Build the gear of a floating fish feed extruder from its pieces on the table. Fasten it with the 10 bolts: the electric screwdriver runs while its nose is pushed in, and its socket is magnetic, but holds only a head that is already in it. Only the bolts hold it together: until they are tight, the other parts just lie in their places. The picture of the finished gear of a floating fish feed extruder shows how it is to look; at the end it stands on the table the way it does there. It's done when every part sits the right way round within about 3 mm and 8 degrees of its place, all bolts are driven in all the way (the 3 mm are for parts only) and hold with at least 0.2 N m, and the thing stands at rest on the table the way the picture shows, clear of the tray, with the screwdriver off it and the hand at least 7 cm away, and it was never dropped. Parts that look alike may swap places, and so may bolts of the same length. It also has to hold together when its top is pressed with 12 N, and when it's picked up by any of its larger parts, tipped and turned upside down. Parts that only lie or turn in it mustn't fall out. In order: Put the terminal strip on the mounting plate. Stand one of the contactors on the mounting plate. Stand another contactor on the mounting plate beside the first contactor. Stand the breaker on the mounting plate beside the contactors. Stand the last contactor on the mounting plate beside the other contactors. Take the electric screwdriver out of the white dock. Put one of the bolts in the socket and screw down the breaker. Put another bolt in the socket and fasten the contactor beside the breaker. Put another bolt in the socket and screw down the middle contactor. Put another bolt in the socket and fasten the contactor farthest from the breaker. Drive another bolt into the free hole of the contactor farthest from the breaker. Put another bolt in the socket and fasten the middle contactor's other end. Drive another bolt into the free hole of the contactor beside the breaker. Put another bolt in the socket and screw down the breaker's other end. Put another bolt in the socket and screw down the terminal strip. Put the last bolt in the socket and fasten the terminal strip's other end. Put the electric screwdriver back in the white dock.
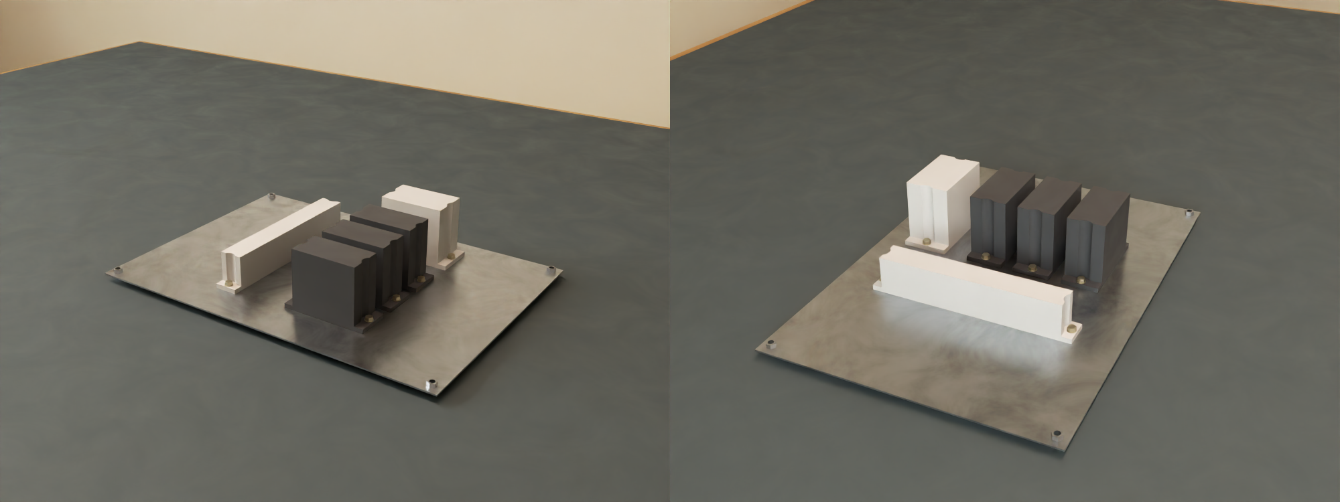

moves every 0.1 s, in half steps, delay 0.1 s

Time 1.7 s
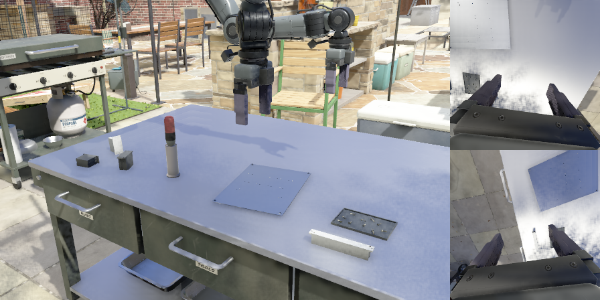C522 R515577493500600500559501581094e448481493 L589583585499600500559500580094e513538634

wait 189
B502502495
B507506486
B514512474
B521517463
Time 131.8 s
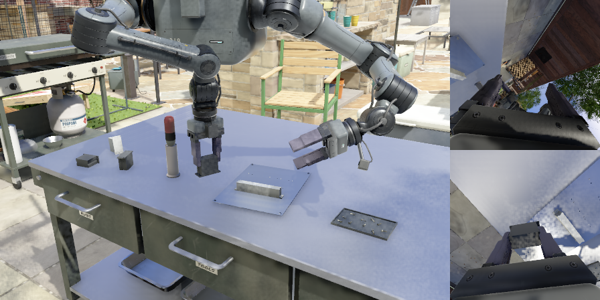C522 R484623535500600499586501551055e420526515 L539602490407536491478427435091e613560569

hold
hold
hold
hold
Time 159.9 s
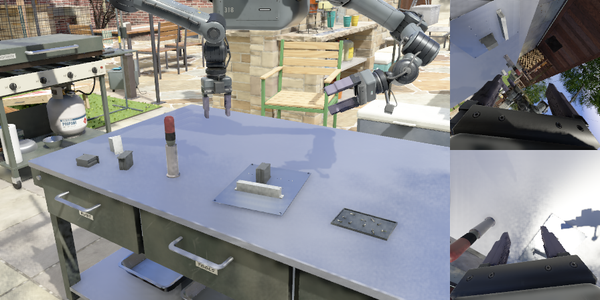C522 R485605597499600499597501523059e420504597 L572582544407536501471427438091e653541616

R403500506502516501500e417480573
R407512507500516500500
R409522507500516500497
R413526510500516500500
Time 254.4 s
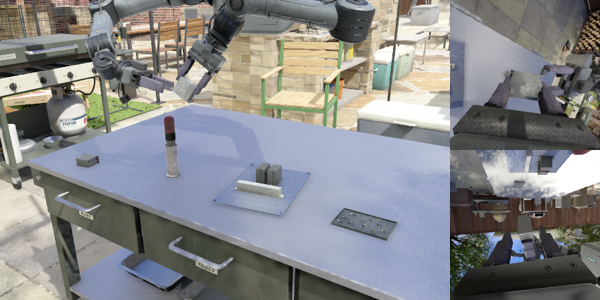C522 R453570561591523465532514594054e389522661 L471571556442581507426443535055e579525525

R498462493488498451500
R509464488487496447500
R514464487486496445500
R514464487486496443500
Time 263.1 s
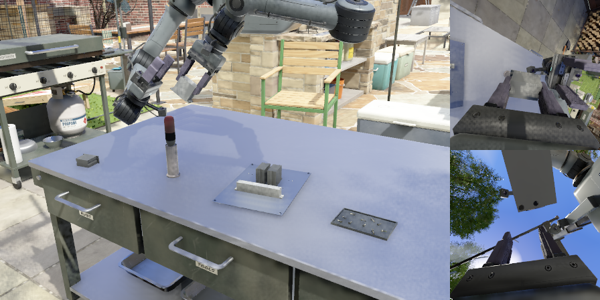C522 R456550555563425480533503594054e420569654 L471571555442581507426443535055e579525525

L516482500498502499500
L532492502491512496500
R500500500 L550522507480530489500
L557550513473542485500
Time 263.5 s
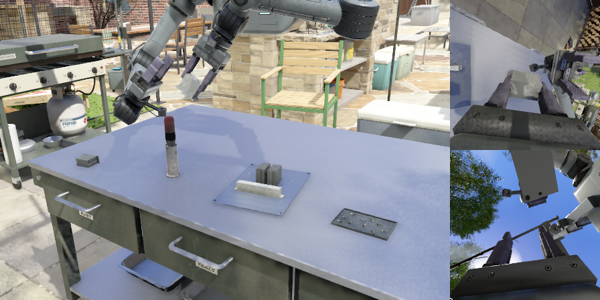C522 R456550555563425480533503594054e420569654 L478571556446584507428450548055e582523524

L554568516470548482500
L549578519470550482500
L549578519472552482500e491504502
L551576520474554481500e488486497
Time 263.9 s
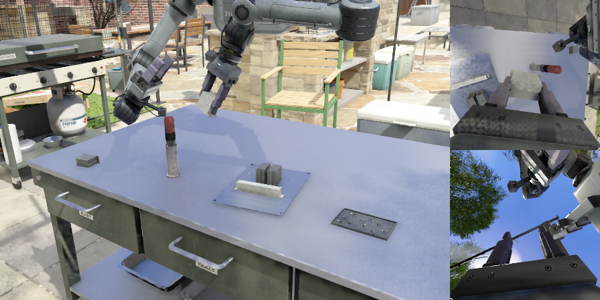C522 R456550555563425480533503594054e420569654 L489588560460592505449473582055e582524524

L552574514477554479500
L553576512480556480500e485506500
L554582516483556479500
L554580516485556479500
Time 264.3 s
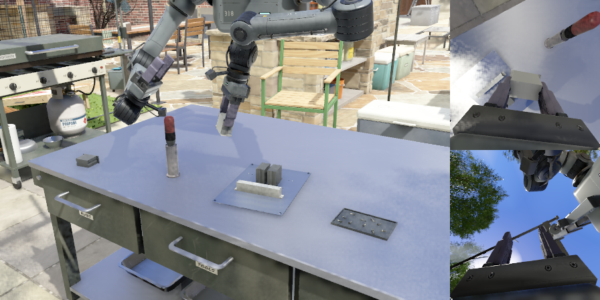C522 R456550555563425480533503594054e420570654 L501605563477597503486494599055e578525525

L551578518487558480500
L547574517489556480500
L545570516491552481500
L538556514494544484500
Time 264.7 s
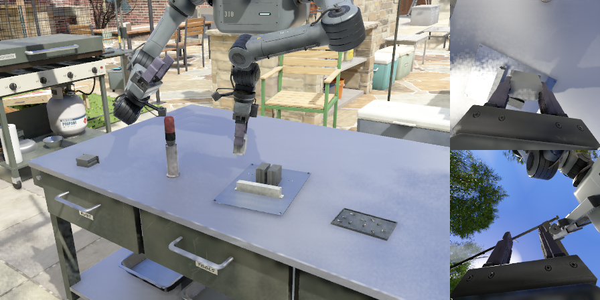C522 R456550555563425480533503594054e420570654 L512622567493600501529501596055e573531527

L527540509497532487500
L515522504498518491500
L506508502501508498500
L502500501500502500500
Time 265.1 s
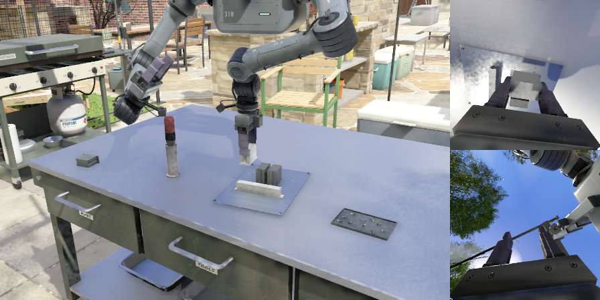C522 R456550555563425480533503594054e420570654 L516628568500600500544500590055e571533528

hold
hold
hold
hold
hold
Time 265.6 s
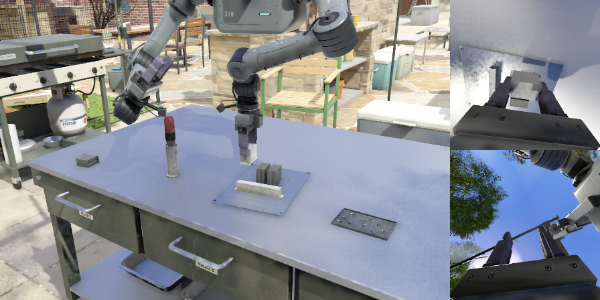C522 R456550555563425480533503594054e420570654 L516628568500600500544500590055e570533528

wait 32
L500504500
L500514500502500501500
L500528500
L500540500
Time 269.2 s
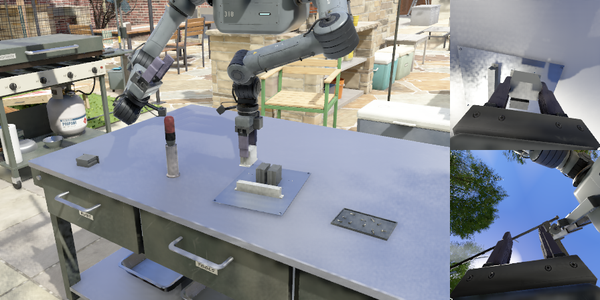C522 R456550555563425480533503594054e420570654 L516632568500600500544500590055e571535528

L499544502
L499538502
L498528499
L499522498
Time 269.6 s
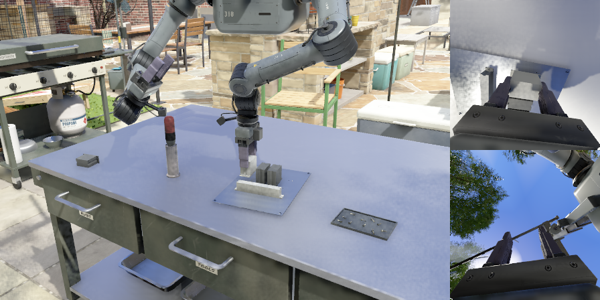C522 R456550555563425480533503594054e420570654 L515640568500600501544500590055e571540530

L501514498
L500506500
hold
hold
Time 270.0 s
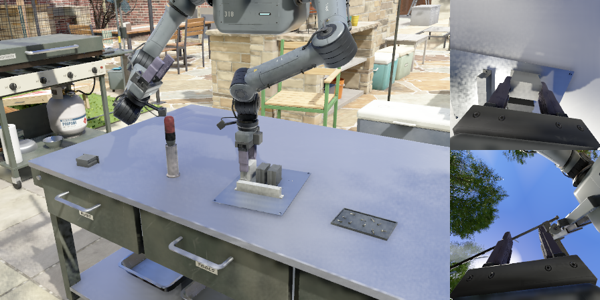C522 R456550555563425480533503594054e420570654 L515642568500600500544500590055e571541531

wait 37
L500502500499500502500
L502506501
L502506499
L501504498
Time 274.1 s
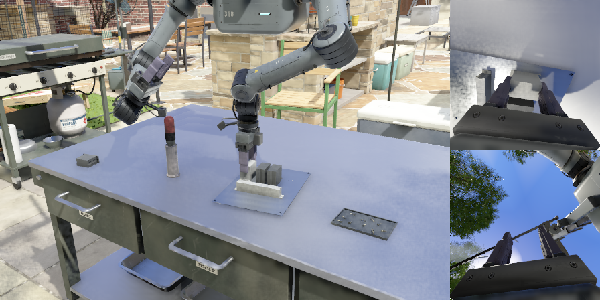C522 R456550555563425480533503594054e420570654 L516643568499600501544500590055e571541531

L500506500
hold
L500506500
hold
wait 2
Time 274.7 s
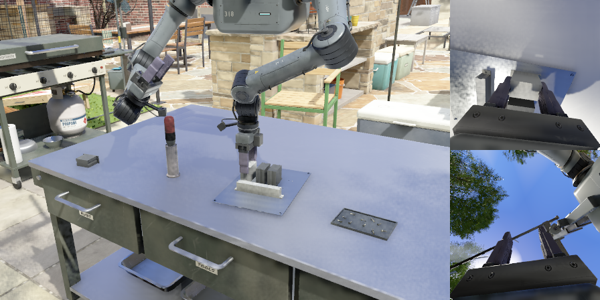C522 R456550555563425480533503594054e420570654 L515644568499600500544500590055e571541531

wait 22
L502502501500500500516
hold
hold
hold
hold
hold
hold
hold
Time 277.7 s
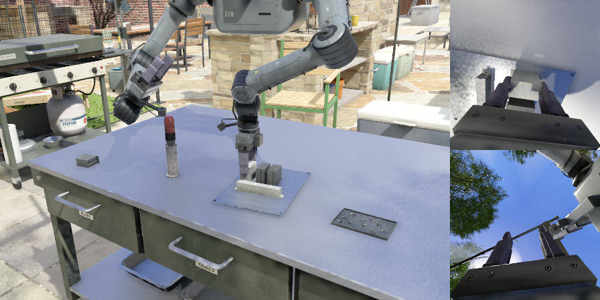C522 R456550555563425480533503594054e420570654 L516644568499600500544500590071e571541531

L498498499
L499488502
L499474502
L500460500
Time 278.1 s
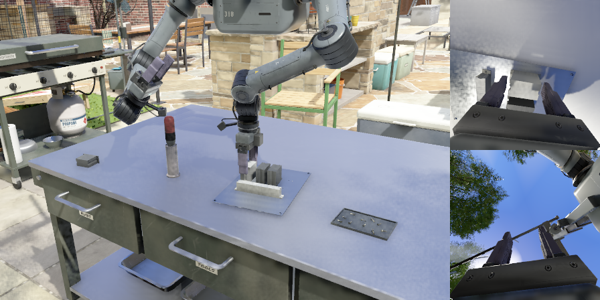C522 R456550555563425480533503594054e420570654 L516642568499600500544500590071e572540531

L498450499
L498454499
L500466500
L500482500
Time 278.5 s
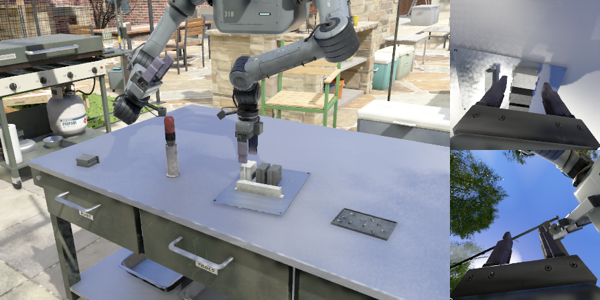C522 R456550555563425480533503594054e420570654 L515632568499600500544500590071e572535528

hold
hold
L500500500
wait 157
R500500500500500500503
R493506504505502503500
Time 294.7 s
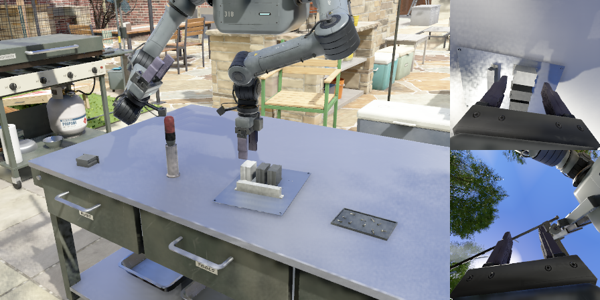C522 R456550555563425480533503594054e420570654 L515631568499600500544500590071e571535528

R483514510511506505509
R469528517522512510500
R455542521531518516516
R441550528536520520500e453450583
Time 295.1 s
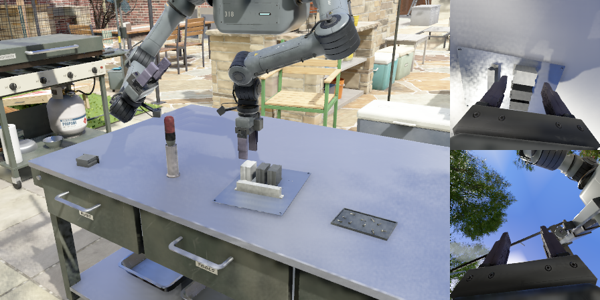C522 R450556559566435463542491591070e414566666 L516631568499600500544500590071e572535528

R432552530540522519505
R430556531542524519500
R433560534542526519504
R433560534542524519500
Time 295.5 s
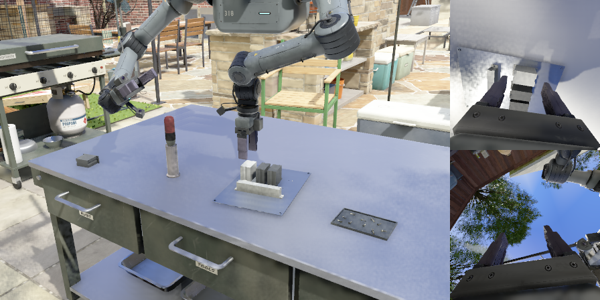C522 R434569566565462434560472575079e405552684 L516631568499600500544500590071e572535528

R433562534540524519503
R431564535539526518500
R432564538539526518504e477428541
R433566542539524517500
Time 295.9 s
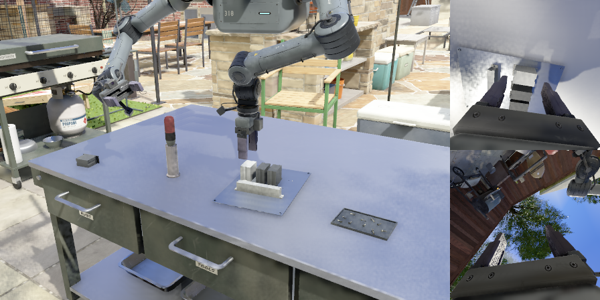C522 R419583574553494416577462551086e400537696 L516631568499600500544500590071e572535528

R431568544539524517503
R431570542537524516500
R432570538535526516504
R435572536535526516500
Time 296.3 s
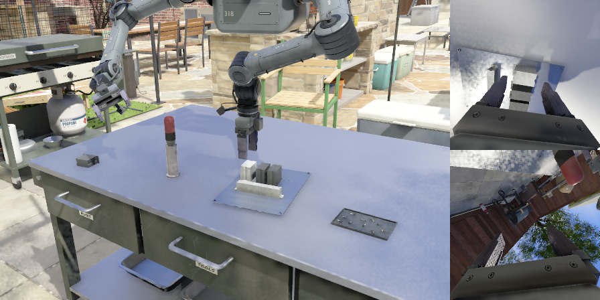C522 R404598584535525410589461524093e397525700 L515631568499600500544500590071e571535528

R435574536535524516500
R435574536535524516500
R436574537533524517500
R438574538533524517500
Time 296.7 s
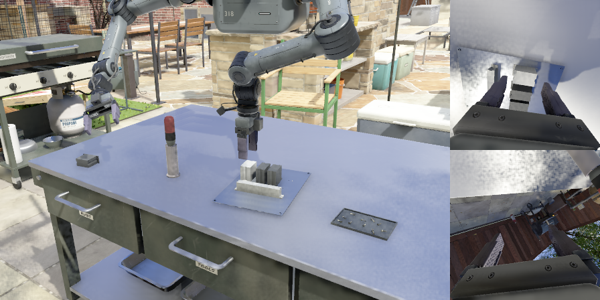C522 R389615592514552415595470497093e397522701 L515631568499600500544500590071e571535528

R440574538533526515500
R440574540533526515500
R439574542531526516500
R440566540529524516500
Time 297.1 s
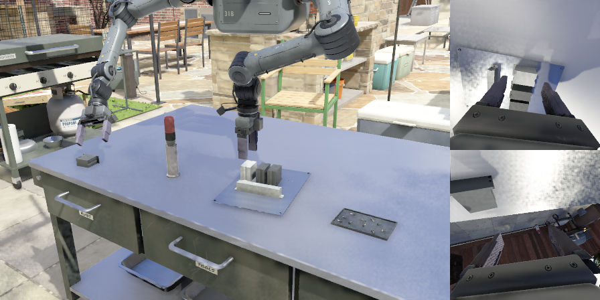C522 R376631601491571430595485473093e398527700 L515631568499600500544500590071e571535528

R445558537527522513500
R457546530524518511500
R472532521516512508500
R485518510507506504500
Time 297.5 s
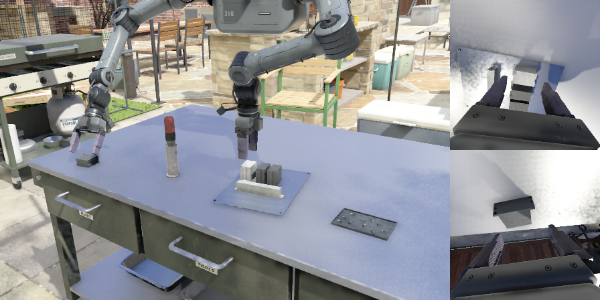C522 R366642608477581446591499459093e399533698 L515631568499600500544500590071e571535528

R495506503
R500500500502502501500
hold
hold
